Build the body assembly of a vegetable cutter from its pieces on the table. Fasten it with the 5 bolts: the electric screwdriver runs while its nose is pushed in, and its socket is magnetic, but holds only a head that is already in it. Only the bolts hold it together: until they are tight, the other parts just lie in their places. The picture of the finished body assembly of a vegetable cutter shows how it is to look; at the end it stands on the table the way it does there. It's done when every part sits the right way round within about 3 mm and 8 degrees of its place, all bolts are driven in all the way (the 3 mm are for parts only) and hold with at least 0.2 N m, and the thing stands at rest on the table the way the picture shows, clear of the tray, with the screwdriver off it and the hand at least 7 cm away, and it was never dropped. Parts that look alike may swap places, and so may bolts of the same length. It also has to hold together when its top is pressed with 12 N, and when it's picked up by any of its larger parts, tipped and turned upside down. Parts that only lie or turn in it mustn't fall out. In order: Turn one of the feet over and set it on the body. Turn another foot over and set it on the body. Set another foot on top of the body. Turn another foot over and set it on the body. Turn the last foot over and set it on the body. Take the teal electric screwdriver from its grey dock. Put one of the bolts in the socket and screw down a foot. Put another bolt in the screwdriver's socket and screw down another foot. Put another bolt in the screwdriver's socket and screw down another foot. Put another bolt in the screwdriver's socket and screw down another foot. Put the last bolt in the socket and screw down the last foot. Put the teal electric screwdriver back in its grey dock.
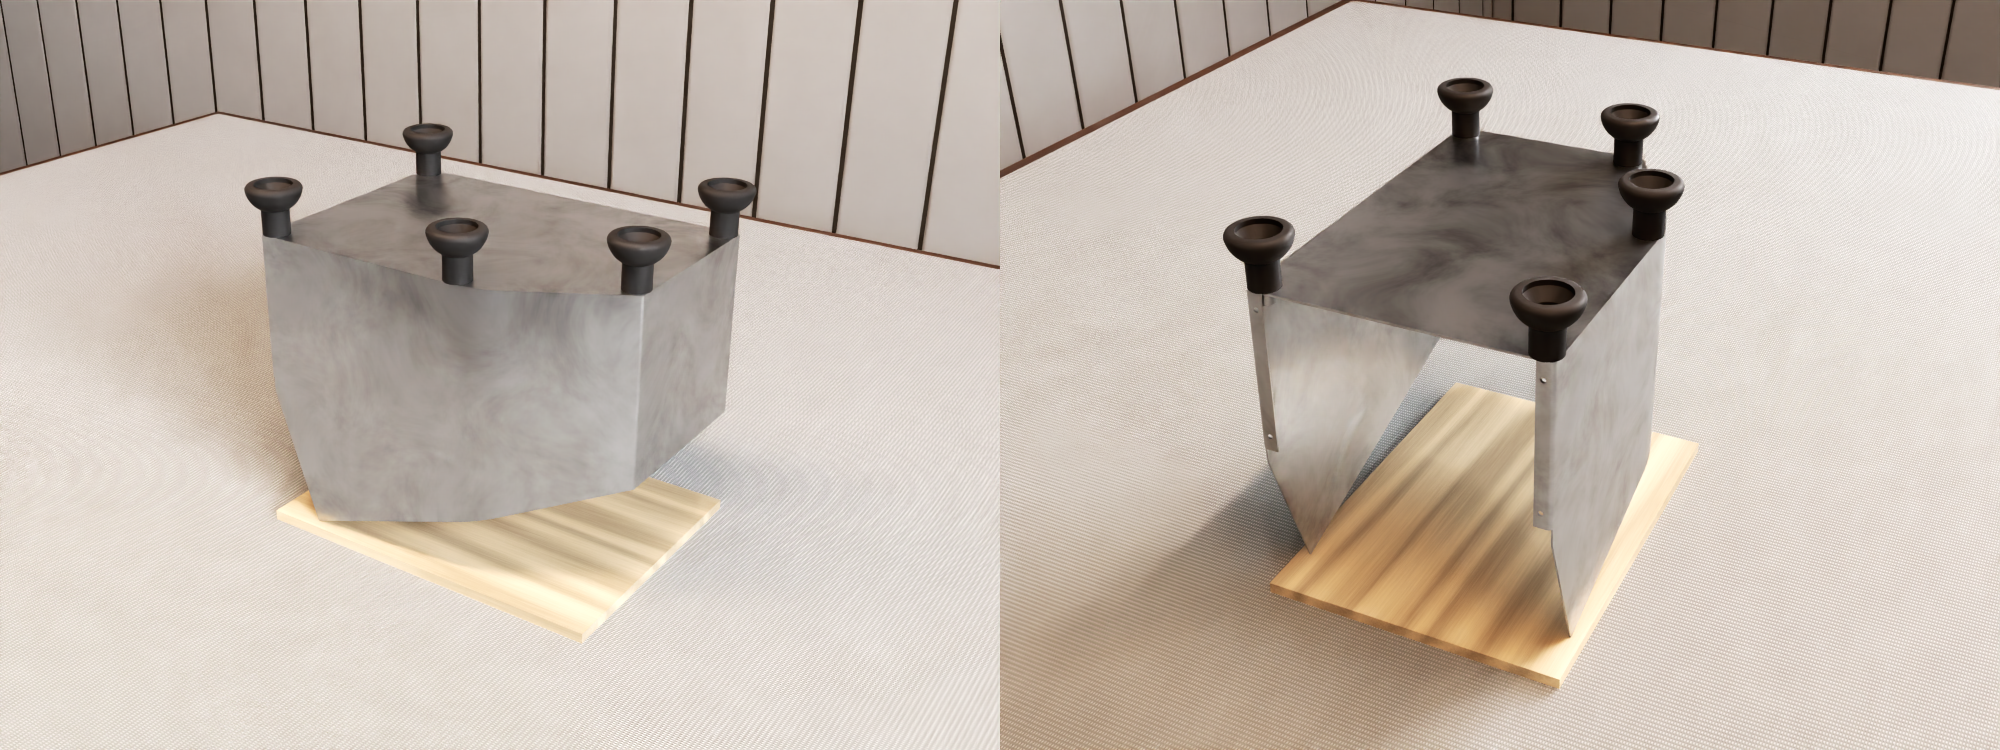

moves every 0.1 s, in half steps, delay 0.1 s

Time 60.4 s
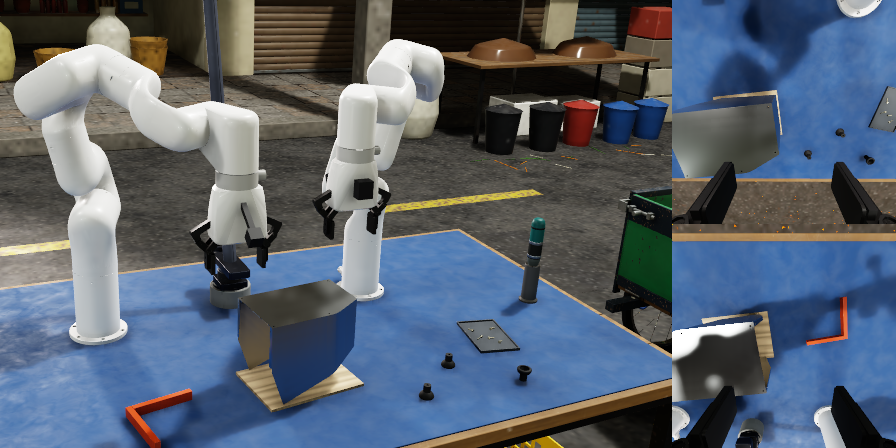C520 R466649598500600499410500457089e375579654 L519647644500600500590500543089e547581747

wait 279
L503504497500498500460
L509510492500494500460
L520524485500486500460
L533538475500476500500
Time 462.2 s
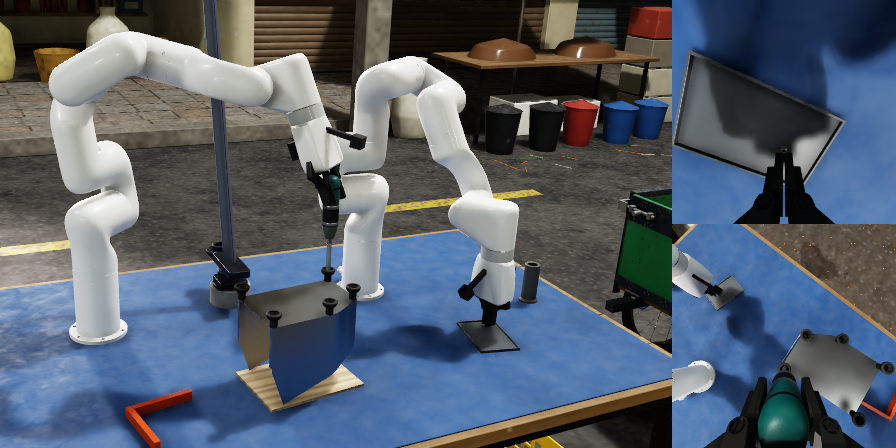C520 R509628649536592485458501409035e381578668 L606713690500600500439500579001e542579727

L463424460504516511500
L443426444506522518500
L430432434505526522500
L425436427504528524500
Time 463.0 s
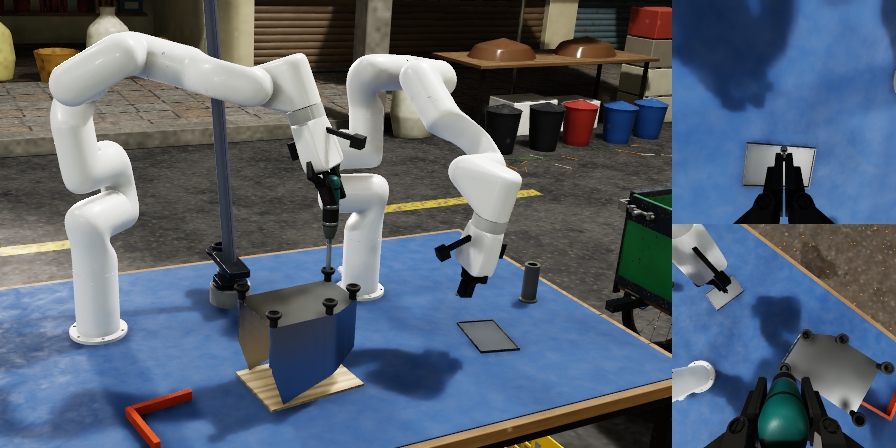C520 R509628649536592485458501409035e381578668 L584685668479598507466486593001e536578738

L424438426500528526500
L427436425497528526500
L429438425497526526500
L431440426499524527500
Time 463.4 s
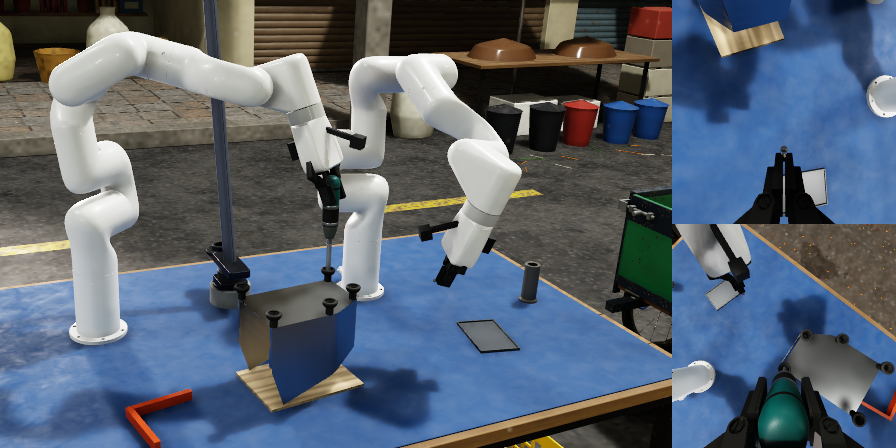C520 R509628649536592485458501409035e381578668 L570672653466593512486483598001e536578730

L428438427496526527500
L427438428496526527500
L426440430493524528500
L422436427493524528500
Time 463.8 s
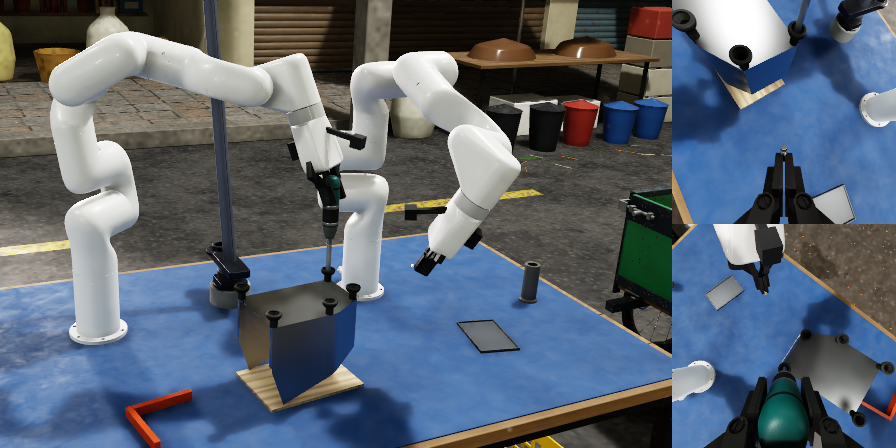C520 R509628649536592485458501409035e381578668 L556660639452586517506485599001e537580719

L422438427493522528500
L418446429493520528500
L408466439491520527500
L400496458492516522500
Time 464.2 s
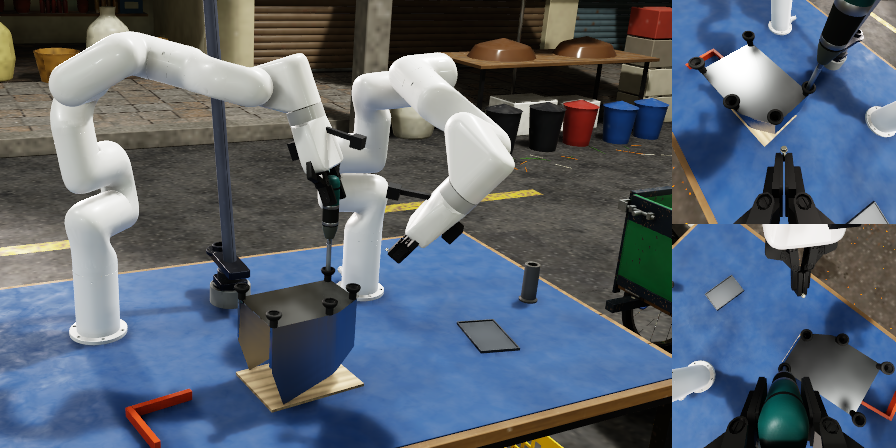C520 R509628649536592485458501409035e381578668 L538646623439576522526493596001e537585704

L395528480493512518500
L403556506
L410568523
L413576528
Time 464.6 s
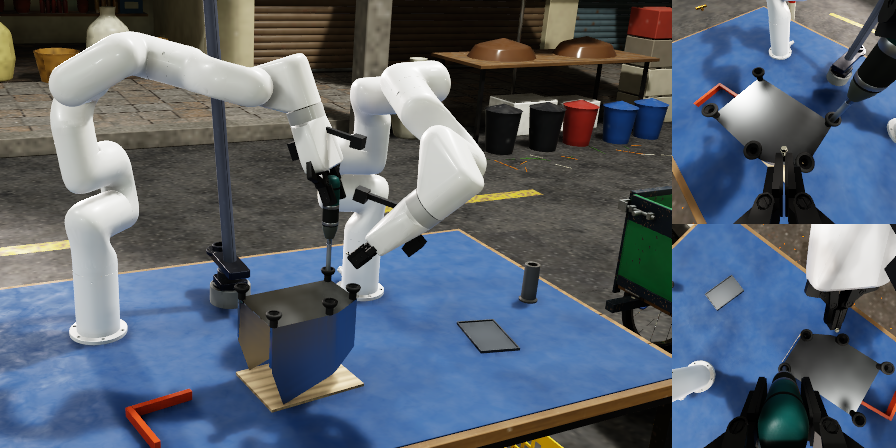C520 R509628649536592485458501409035e381578668 L520651620434571524533499594001e535585704

L426574525
L445566520
L466554514
L484536507499500502500
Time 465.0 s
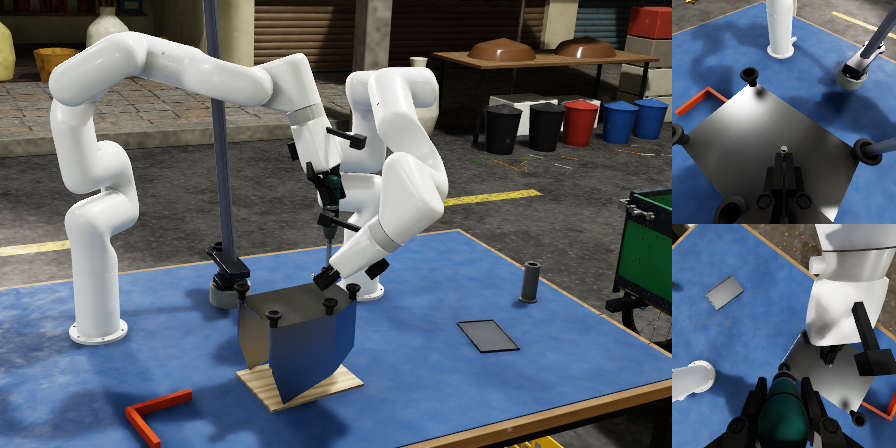C520 R509628649536592485458501409035e381578668 L505666624433571524533499594001e532583708

L489520504
L495510503
L495510503
hold
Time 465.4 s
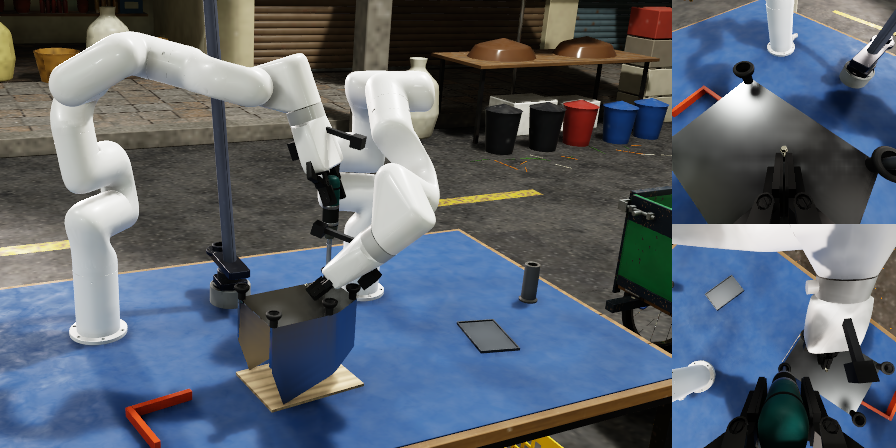C520 R509628649536592485458501409035e381578668 L502670625433571523533501594001e531583708

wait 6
R500504500
R500506500
R500510500
hold
R500510500
R500510500
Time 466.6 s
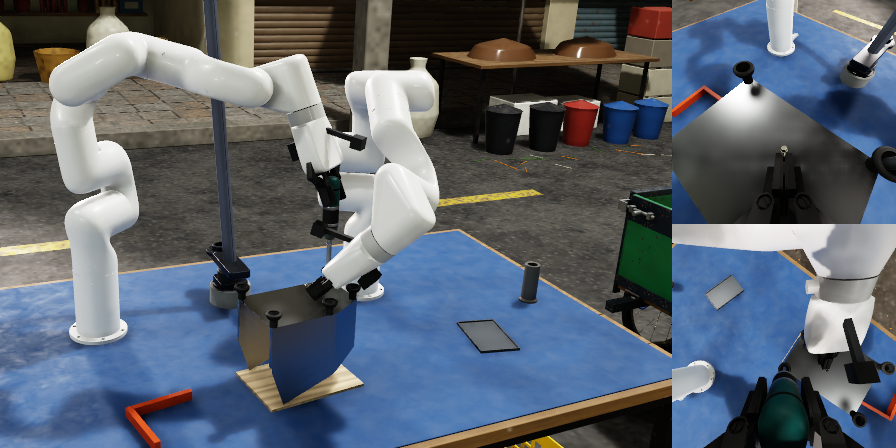C520 R509628649536592485458501409035e381578668 L502670625433571523533501594001e531583708

R500512500
hold
hold
hold
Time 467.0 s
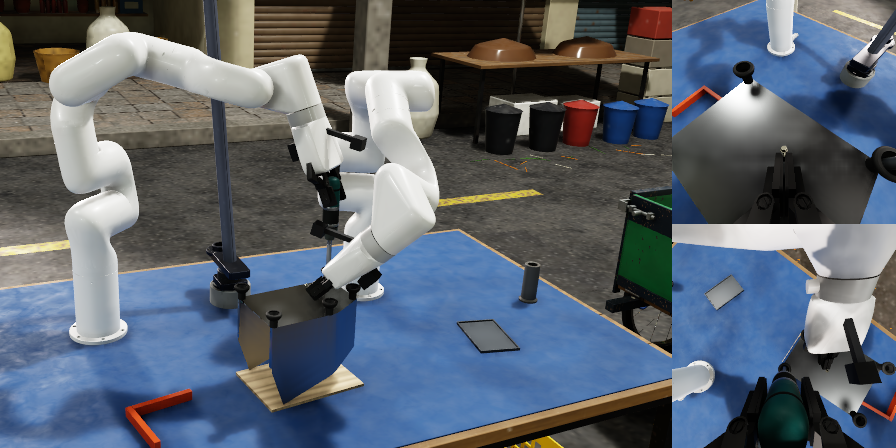C520 R509628649536592485458501409035e381578668 L502670625433571523533501594001e531583708

hold
hold
R500510500
hold
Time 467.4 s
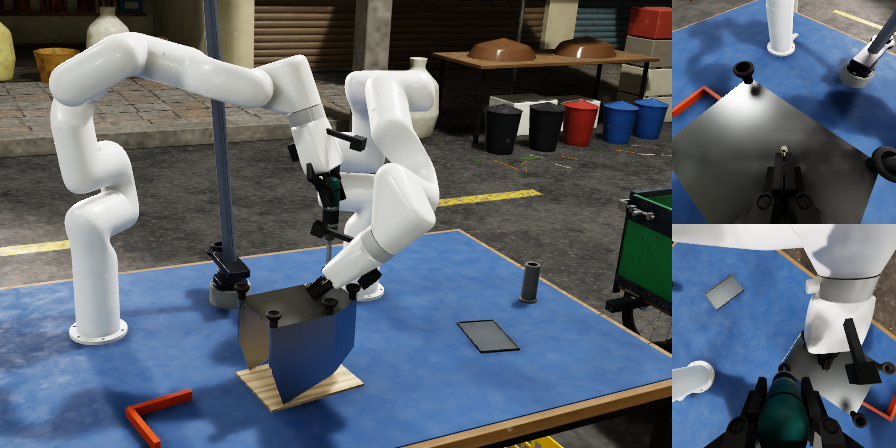C520 R509629649536592485458501409035e381578668 L502670625433571523533501594001e531583708

R500512500
hold
hold
hold
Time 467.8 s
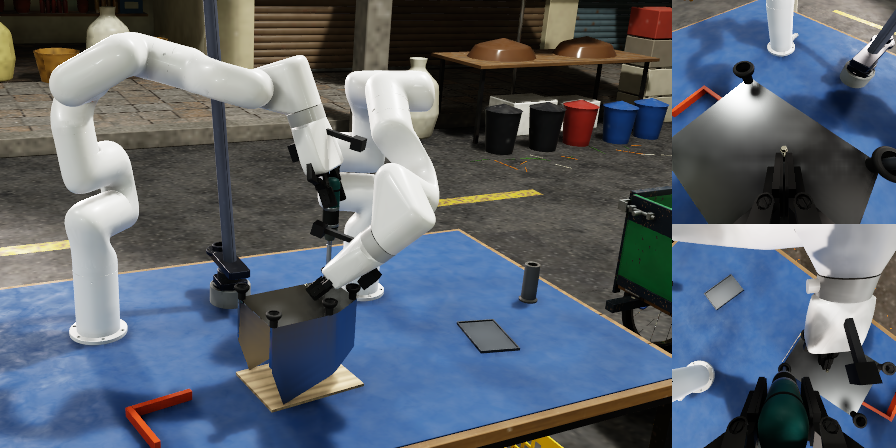C520 R509629649536592485458501409035e381578668 L502670625433571523533501594001e531583708

R500512500
hold
hold
hold
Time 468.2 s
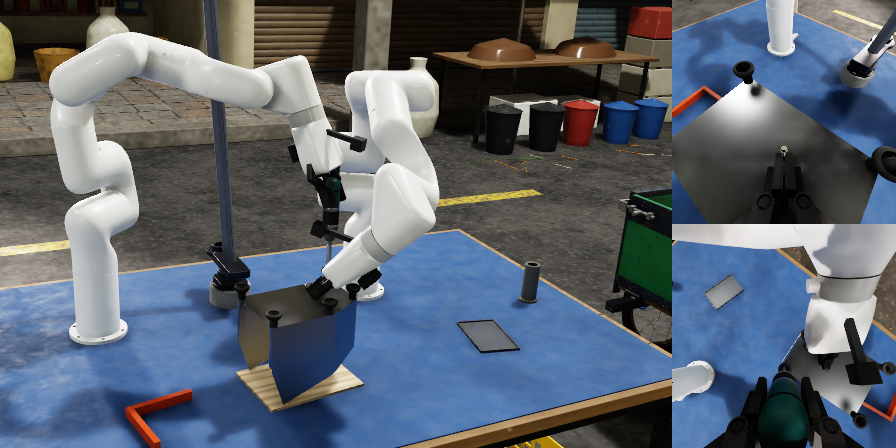C520 R509629649536592485458501409035e381578668 L502670625433571523533501594001e531583708

R500512500
hold
hold
hold
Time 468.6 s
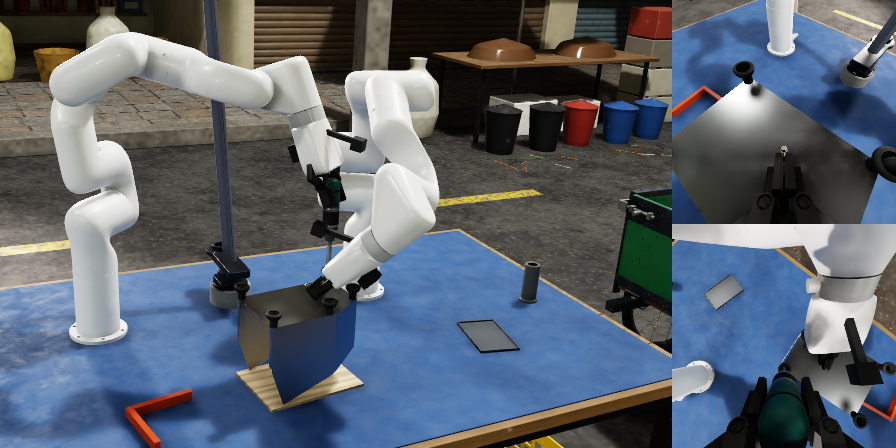C520 R509629649536592485458501409035e381578668 L502670625433571523533501594001e531583708

R500512500
hold
hold
hold
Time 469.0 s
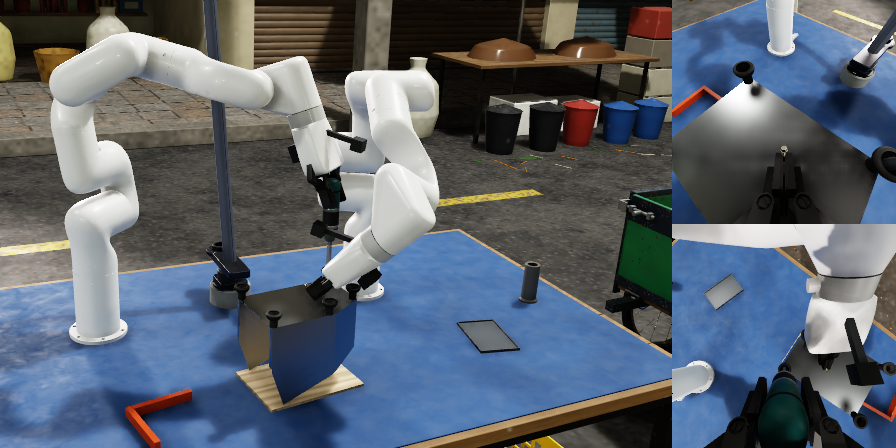C520 R509629649535592485458501409035e381578668 L502670625433571523533501594001e531583708

R500512500
hold
hold
hold
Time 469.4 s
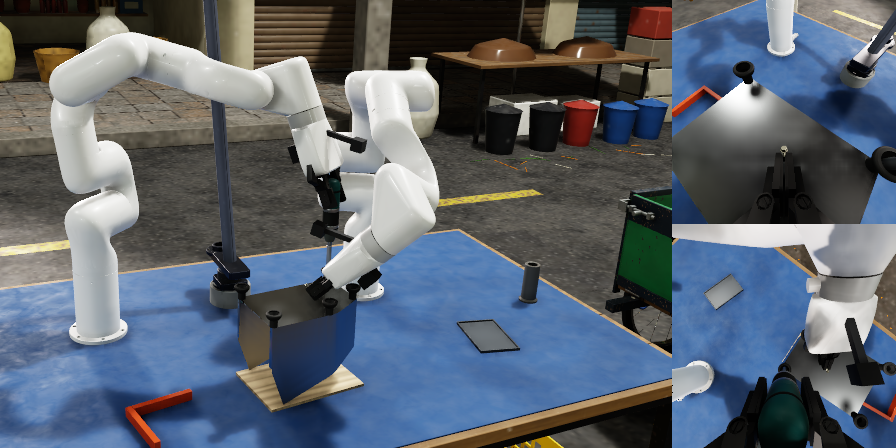C520 R509629649535592485458501409035e381578668 L502670625433571523533501594001e531583708

R500512500
hold
hold
hold
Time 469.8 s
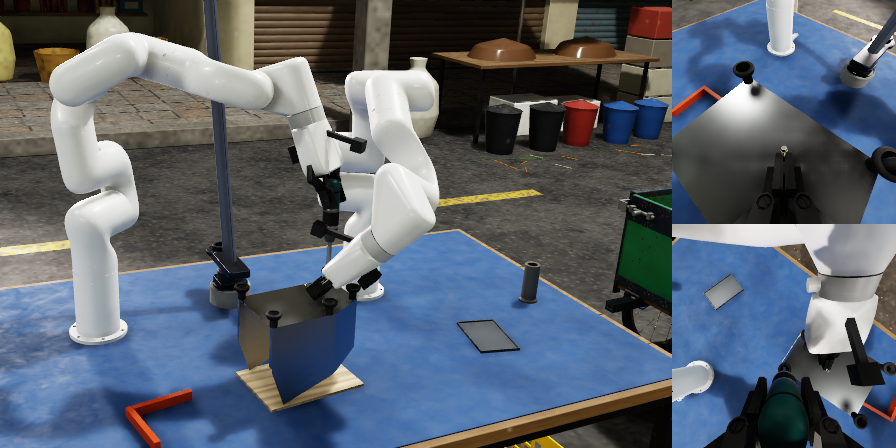C520 R509630649535592485458501409035e381578668 L502670625433571523533501594001e531583708

R500512500
hold
hold
hold
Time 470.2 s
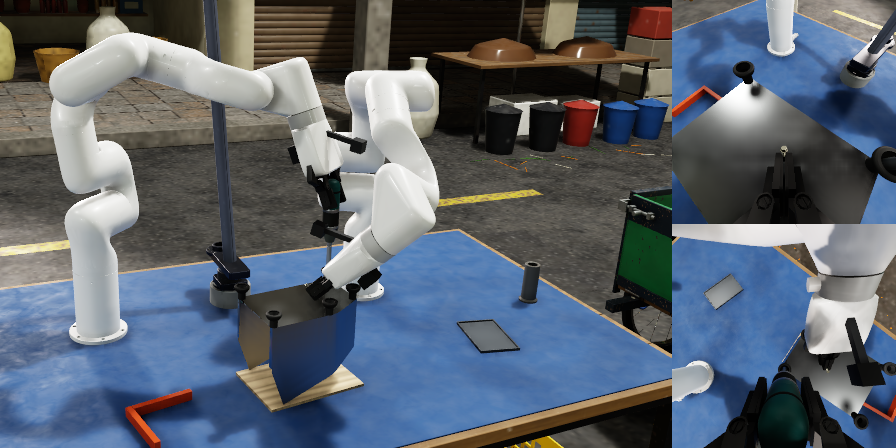C520 R509630649535592485458501409035e381578668 L502670625433571523533501594001e531583708

hold
R500512500
hold
hold
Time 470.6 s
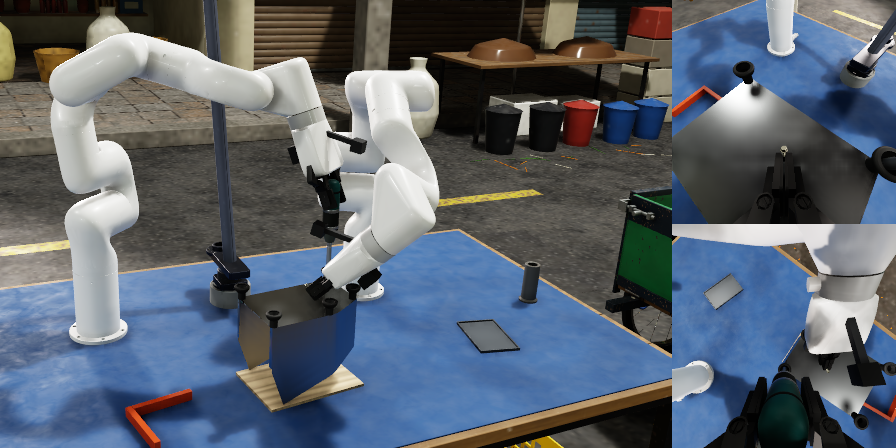C520 R509630649535592485458501409035e381578668 L502670625433571523533501594001e531583708

hold
hold
hold
hold
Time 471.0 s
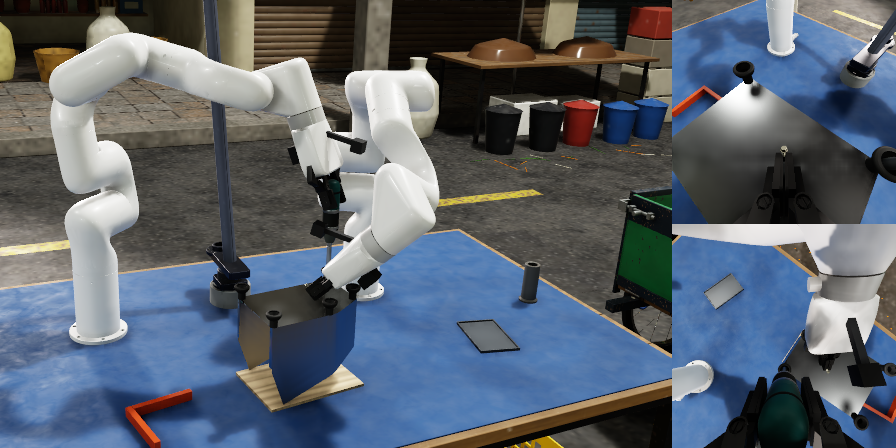C520 R509630649536592485459501409035e381578668 L502670625433571523533501594001e531583708

hold
hold
R499512502
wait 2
R500512500
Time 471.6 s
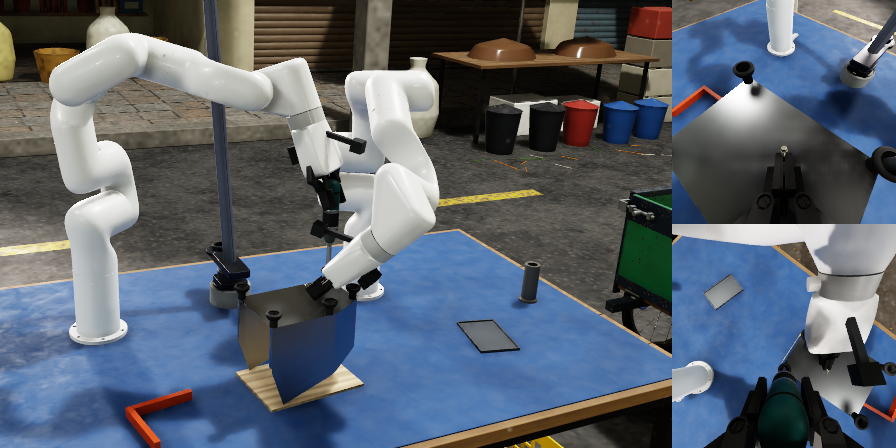C520 R509630649536592484458501409035e381578668 L502670625433571523533501594001e531583708

hold
hold
hold
hold
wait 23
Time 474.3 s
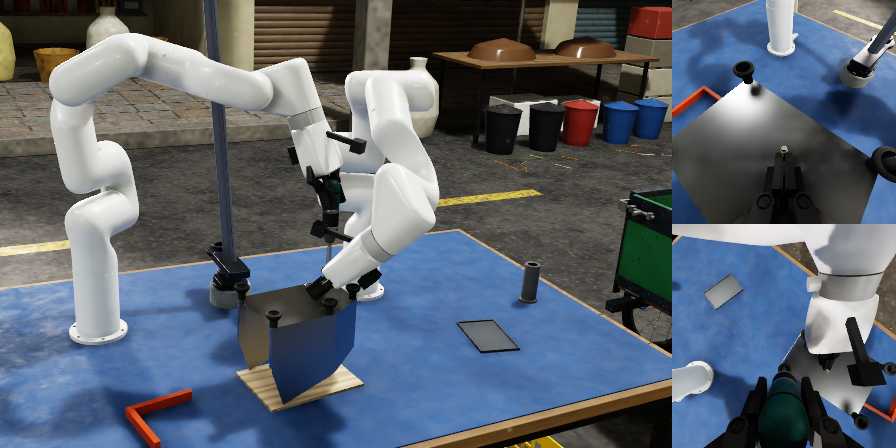C520 R509630649536592485458501409035e381578668 L502670625433571523533501594001e531583708

hold
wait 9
R500506500
R500500500
R500494500
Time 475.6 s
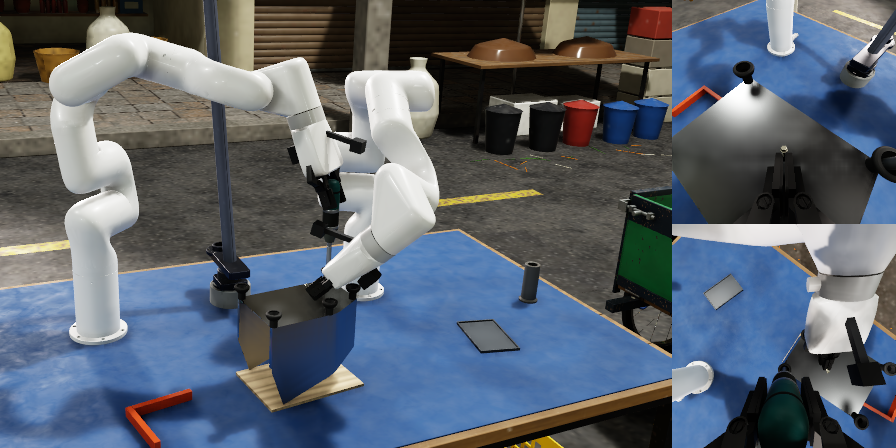C520 R509630649536592485458501409035e381578668 L502670625433571523533501594001e531583708

R500490500
R500484500
R499478502
R500460500
